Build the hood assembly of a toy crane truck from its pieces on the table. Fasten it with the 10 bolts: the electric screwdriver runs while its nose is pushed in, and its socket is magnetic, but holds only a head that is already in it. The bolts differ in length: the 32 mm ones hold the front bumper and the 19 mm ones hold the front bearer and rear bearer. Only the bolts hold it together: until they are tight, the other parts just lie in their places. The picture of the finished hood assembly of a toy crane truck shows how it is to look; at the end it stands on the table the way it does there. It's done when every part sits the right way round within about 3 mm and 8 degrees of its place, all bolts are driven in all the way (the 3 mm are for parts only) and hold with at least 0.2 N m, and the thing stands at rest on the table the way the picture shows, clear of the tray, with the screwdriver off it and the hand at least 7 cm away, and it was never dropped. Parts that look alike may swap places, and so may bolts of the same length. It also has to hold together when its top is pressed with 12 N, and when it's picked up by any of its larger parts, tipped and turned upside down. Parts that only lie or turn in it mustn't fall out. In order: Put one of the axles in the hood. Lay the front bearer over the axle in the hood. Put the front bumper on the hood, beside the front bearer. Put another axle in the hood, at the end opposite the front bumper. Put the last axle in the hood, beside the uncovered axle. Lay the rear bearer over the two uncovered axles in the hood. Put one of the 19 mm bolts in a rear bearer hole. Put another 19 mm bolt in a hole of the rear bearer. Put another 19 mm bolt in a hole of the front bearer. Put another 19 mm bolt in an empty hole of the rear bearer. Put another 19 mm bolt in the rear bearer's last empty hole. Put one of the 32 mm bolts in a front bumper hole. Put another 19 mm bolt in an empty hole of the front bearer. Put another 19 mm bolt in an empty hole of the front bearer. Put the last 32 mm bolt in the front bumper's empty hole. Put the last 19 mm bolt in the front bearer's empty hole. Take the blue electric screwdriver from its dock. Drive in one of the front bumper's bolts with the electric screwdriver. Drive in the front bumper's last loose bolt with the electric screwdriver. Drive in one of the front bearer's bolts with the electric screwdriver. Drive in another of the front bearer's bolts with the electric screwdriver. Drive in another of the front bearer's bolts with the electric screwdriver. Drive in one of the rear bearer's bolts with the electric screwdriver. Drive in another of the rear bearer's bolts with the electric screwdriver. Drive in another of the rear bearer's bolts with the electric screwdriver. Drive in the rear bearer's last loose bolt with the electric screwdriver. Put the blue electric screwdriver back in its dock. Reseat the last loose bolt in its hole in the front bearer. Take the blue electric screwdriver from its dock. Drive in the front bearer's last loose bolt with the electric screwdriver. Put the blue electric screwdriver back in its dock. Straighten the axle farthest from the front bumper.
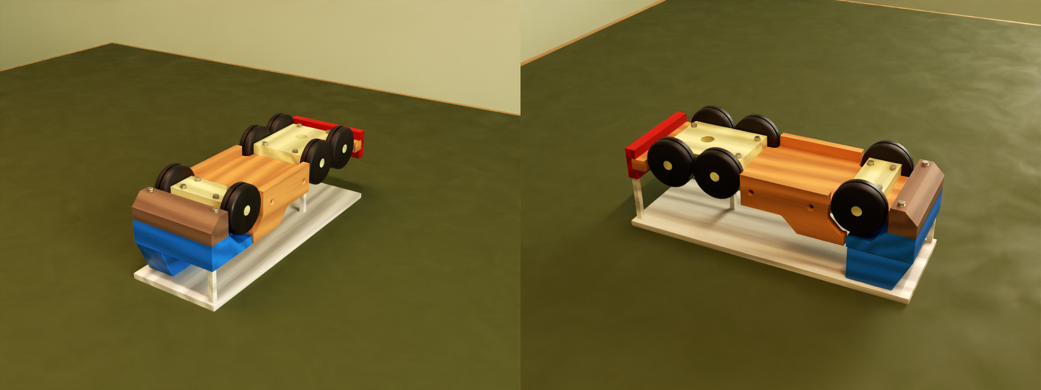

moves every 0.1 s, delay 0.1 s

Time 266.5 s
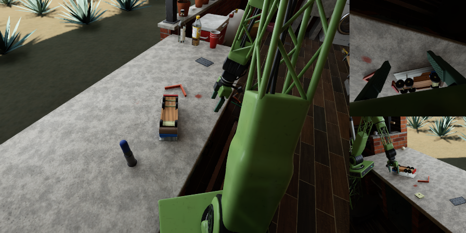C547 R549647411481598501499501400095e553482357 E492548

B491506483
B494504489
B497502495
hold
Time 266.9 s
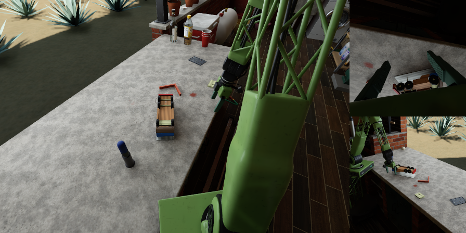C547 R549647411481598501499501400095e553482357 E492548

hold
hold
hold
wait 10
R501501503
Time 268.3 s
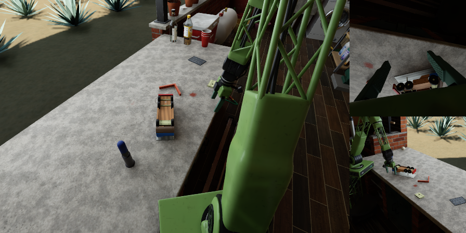C547 R549647411481598501499501400095e553482357 E492548

R502502508500501500500
R503504516499502500500
R504505523499503500500
R506507533499505499500
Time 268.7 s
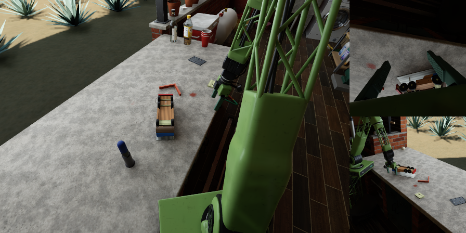C547 R551649419482598500495499400095e554485361 E492548

R508507541499506499500
R510506547499506498500
R511505548499507498500
R510504549500507498500
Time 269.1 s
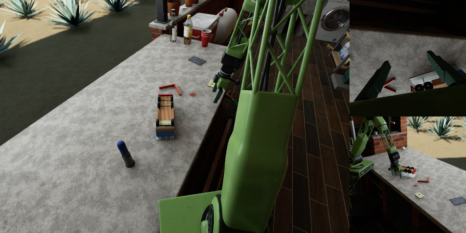C547 R555651439484599500485497401095e555493373 E492548

R510504549501507497500
R510503549501507497500
R511503551501507497500
R511504551500507497500
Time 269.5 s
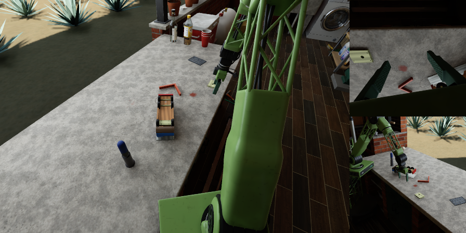C547 R559652459488599501476498403095e556501383 E492548

R511505551501508497500
R511507550501508496500
R511509548501507496500
R510513548501507496500
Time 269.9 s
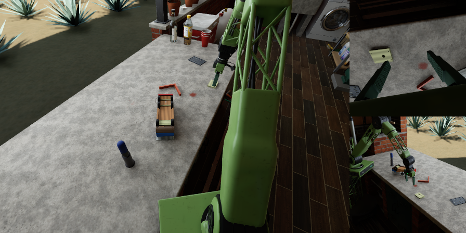C547 R564656483494600502464500407095e557513395 E492548

R511517547501508496500
R509524542500507496500
R508530535499506497500
R506531523499504498500
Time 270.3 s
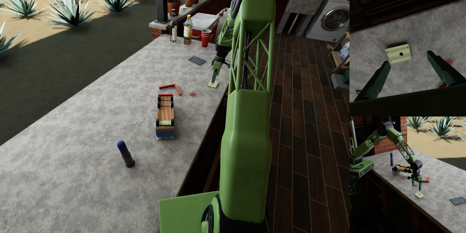C547 R568667500499600501454501411095e557529408 E492548

R504529512499502499500
R501521504499501499500
R500515501
R500506500500500500500
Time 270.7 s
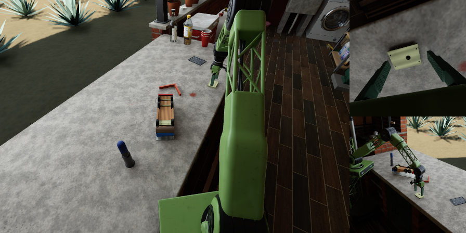C547 R568675502500600500453500412095e558537414 E492548

hold
R500501500
hold
hold
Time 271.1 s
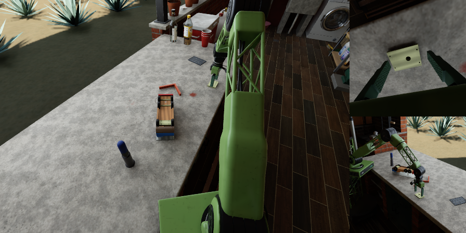C547 R568675502500600500453500412095e558537415 E492548

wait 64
R500501502
R500503505
R500505507500499500500
R500506506
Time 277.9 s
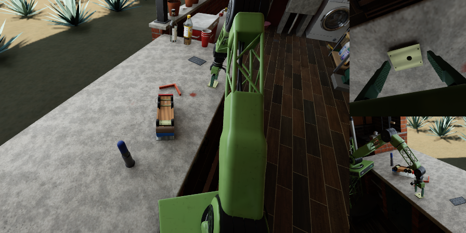C547 R568677504500600500454500411095e558539416 E492548

R500508503
R500511501
R500511500
R500508500
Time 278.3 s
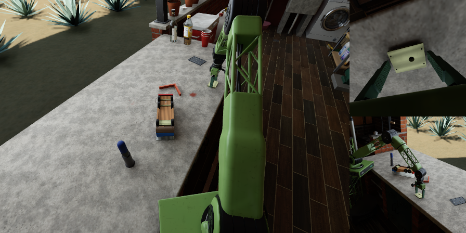C547 R568681505500600500454500411095e558542418 E492548

R500505500
hold
hold
R500500500500500500460
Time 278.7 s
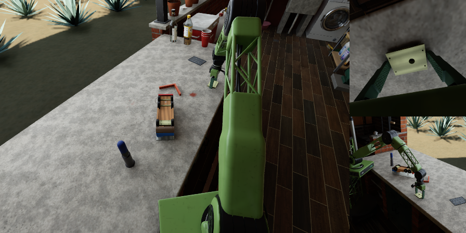C547 R568682505500600500454500411094e558543418 E492548

R500500500500500500460
R500500500499500500460
R500500500499500500490
R500500500500500500490
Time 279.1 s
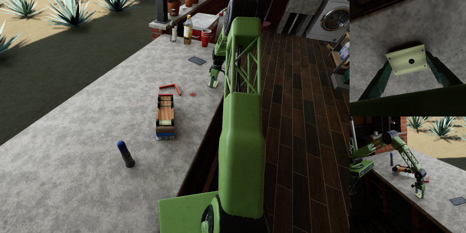C547 R568682505500600499454499411083e558543418 E492548

R500500500500500500490
R500500500500500500500
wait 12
R500497500
R500493500
R499485500
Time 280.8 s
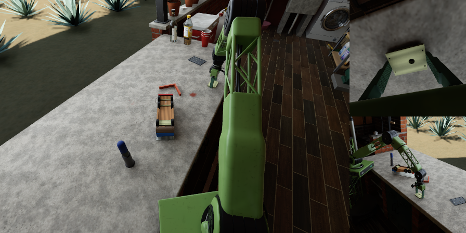C547 R568681505500600499454500411083e558542418 E492548

R499477499
R498472498501498500500
R496471496502495500500
R490472492501488500500
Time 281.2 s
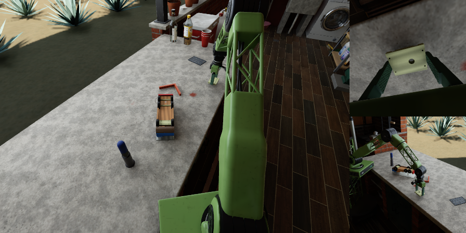C547 R567670504500600501457501410083e557535413 E492548

R482471486501480499500
R475473481501473499500
R472477478501469499500
R472482478500468499500
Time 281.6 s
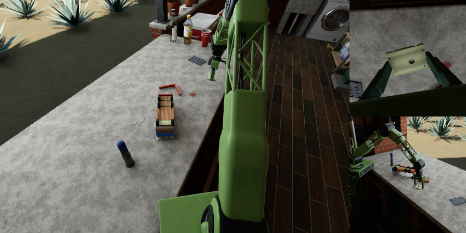C547 R559659498501600503488503401083e550522404 E492548

R472484477499468499500
R472487477499469499500
R472489477500469499500
R472490477500468500500
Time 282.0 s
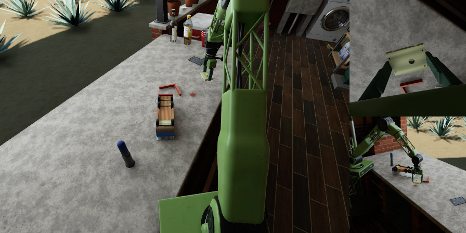C547 R547653487501600503536503407083e543513396 E492548

R472490477499468499500
R472492478499468499500
R472493477500468499500
R473494476500468499500
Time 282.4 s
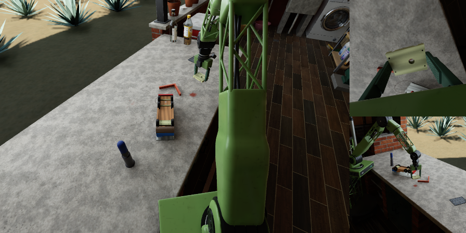C547 R533649476500600504580502440083e536506389 E492548

R472494477499468499500
R472495478499468499500
R473495478500468500500
R473495477500468500500
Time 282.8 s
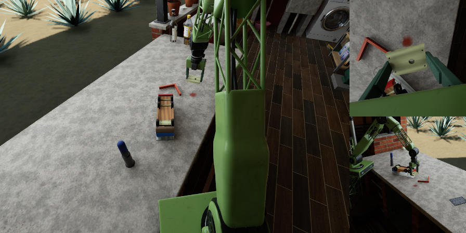C547 R521646466500600504599501486083e529500382 E492548

R473497478500469499500
R473498478500469499500
R473497478500468499500
R473498478500468499500
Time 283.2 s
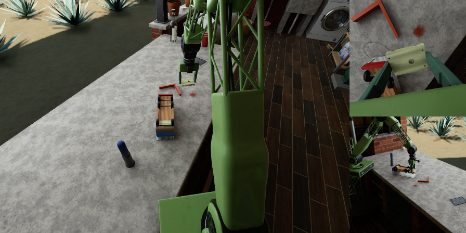C547 R511645457499600504596500528083e522496376 E492548

R473499478500468499500
R473500478500468499500
R473500478500468499500
R474502478499468499500
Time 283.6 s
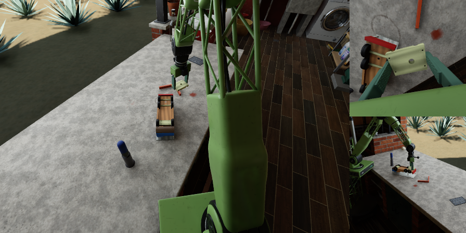C547 R498645446499600504567498574083e516493371 E492548

R474502478499468499500
R474504479500469499500
R473505479500469500500
R477507481499472500500
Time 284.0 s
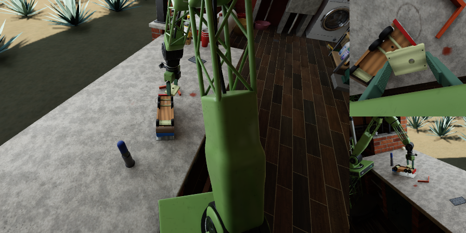C547 R486647436499600503524497597083e509491367 E492548

R481509484499477499500
R486512488498483499500
R491514492498490500500
R497512497499496500500
